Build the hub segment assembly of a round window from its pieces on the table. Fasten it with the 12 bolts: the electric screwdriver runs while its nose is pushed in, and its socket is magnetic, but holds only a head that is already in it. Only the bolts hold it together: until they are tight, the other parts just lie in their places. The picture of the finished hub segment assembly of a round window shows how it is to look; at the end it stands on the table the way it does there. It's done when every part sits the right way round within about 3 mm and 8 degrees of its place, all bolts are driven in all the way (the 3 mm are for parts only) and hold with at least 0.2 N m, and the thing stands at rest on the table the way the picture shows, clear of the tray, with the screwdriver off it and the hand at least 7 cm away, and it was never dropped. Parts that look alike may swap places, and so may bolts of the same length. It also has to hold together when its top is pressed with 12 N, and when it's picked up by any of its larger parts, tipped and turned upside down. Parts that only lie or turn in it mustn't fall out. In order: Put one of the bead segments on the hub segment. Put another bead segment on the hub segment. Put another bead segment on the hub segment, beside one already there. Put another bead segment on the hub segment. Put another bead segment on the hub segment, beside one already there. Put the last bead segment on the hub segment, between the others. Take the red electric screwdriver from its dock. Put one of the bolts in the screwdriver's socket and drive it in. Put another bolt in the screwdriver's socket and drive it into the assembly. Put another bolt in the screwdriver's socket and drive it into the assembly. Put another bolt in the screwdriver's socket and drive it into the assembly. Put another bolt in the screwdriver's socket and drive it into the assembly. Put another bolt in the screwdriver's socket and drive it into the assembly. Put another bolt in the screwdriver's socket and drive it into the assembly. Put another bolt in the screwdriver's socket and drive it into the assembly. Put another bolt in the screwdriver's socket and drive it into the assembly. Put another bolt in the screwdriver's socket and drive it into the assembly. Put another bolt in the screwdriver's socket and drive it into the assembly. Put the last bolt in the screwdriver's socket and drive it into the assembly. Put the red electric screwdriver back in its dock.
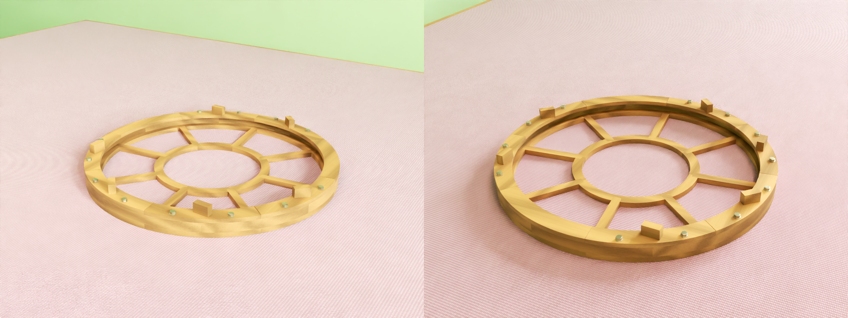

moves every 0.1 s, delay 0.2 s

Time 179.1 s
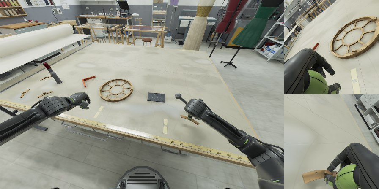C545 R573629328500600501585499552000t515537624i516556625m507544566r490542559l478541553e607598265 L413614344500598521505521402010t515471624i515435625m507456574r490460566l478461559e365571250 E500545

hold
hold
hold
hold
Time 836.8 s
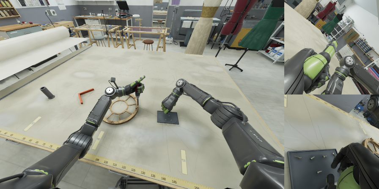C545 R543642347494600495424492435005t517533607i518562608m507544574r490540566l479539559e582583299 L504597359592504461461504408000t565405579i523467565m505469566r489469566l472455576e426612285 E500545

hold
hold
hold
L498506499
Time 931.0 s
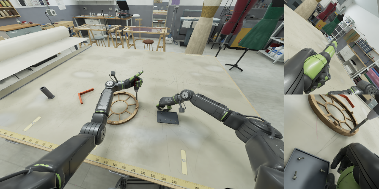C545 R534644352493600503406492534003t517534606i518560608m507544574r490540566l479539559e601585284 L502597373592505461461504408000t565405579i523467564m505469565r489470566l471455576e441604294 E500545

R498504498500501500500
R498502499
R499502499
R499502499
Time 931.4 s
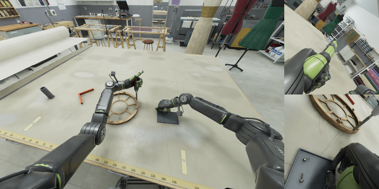C545 R533648351493600503408492538003t517534606i518560608m507544574r490540566l479539559e601587283 L502597373592505461461504408000t565405579i523467564m505469565r489470566l471455576e441604294 E500545

R499502500
R499502499
R500503499
Rt500499501
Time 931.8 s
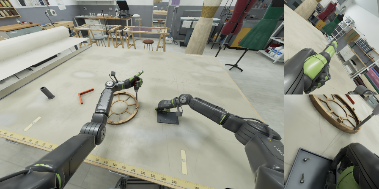C545 R533649351493600503408492538003t518534606i518560608m507544574r490540566l479539559e600588283 L502597373592505461461504408000t565405579i523467564m505469565r489470566l471455576e441604294 E500545

hold
Rt500502501i500497500
Rt500501500i500498499
Rt501504499i501496498m500500498r500500498l500500498
Rt501506498i501494497m500500497r500500497
Rm500500497l501500497
Rm500500497r500500497
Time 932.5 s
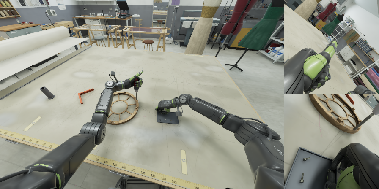C545 R533649351492600503408492538000t518537605i519557606m507544573r490540565l479539559e600588283 L502597373592505461461504408000t565405579i523467564m505469565r489470566l471455576e441604295 E500545

Rm500500497r500500497l501501498
Rt500503499i500497499m500500497l500500498
Rm500500497r500500497l500500498
Ri501496499m500500497l500500498
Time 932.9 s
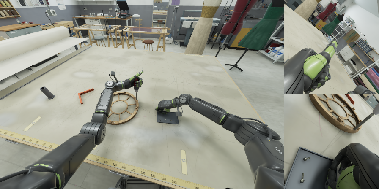C545 R533650351492600503408492538000t518540604i519555605m507544569r490540561l479540556e600588283 L502597373592505461461504408000t565405579i523467564m505469565r489470566l471455576e441604294 E500545

R500500498t500504498m500500497r500500497l500501498
R500499498m500500497l500501498
Rr500501498l500501498
R499498499i500496499m500501498
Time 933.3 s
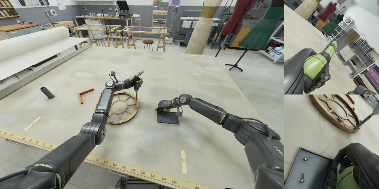C545 R533650351493600503408492538000t518540604i520554606m507544565r491540558l479540553e600588283 L502597373592505461461504408000t565405579i523467564m505469565r489470566l471455576e441604294 E500545

R499497499r499501499l500501499
R500496499t500503499r499501499
R500496499t501503499r499502499
R499493499t501505499i501496498m500500501
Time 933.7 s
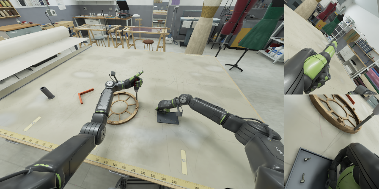C545 R533649351493600503408492538000t518540604i519553607m507545563r490541557l478542551e601588283 L502597373592505461461504408000t565405579i523467564m505469565r489470566l471455576e441604294 E500545

R499489499t501505498i501495498
R499486499t501506498
R499487499i501495497m500500499
R499491499
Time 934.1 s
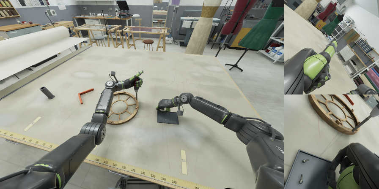C545 R533646351493600503408492538000t518541605i519553607m507545563r490543556l478542551e601586283 L502597373592505461461504408000t565405579i523467564m505469565r489470566l471455576e441604294 E500545

hold
hold
hold
hold
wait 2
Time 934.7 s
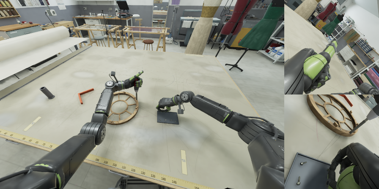C545 R533643351493600503408492538000t518541606i519553607m507545562r490543556l478542551e602585283 L502597373592505461461504408000t565405579i523467564m505469565r489470566l471455576e441604294 E500545

Ri501494496
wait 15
Rt501505497
hold
hold
hold
hold
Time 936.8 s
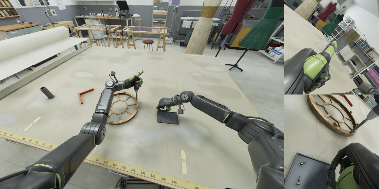C545 R533643351493600503408492538000t518541606i520553607m507545562r490543556l478542551e602585283 L502597373592505461461504408000t565405579i523467564m505469565r489470566l471455576e441604294 E500545

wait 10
R499497499498502500500 L495500493503500497500
R497494498495505501500 L489501483509500494500
R493490497492510502500 L485501476513500492500
R491487497488515503500 L484502474514500491500
R491486497486517504500 L485504474515500491500e493517481
